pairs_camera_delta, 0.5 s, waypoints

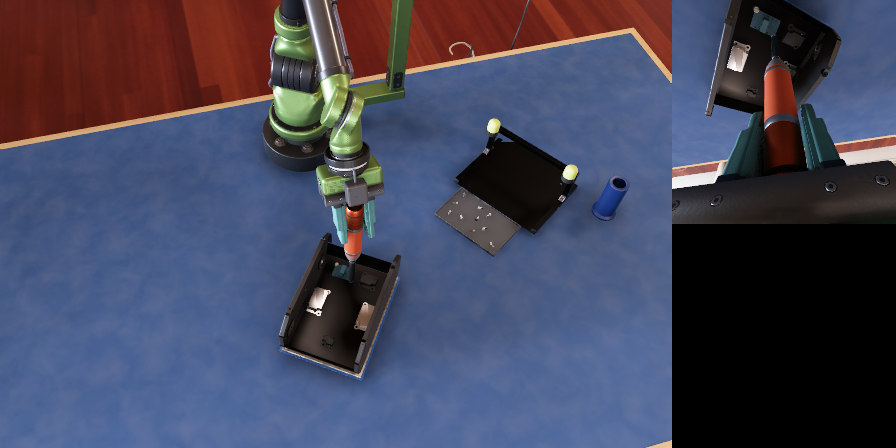R 32 11 1076, 11 81 57, 96 -23 14, 34. Camera 1086, 0 -57 -82

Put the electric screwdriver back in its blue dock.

position x=-1 y=-6 z=-10 rotation rx=+0.0 ry=+0.1 rz=+0.1 grip=-10
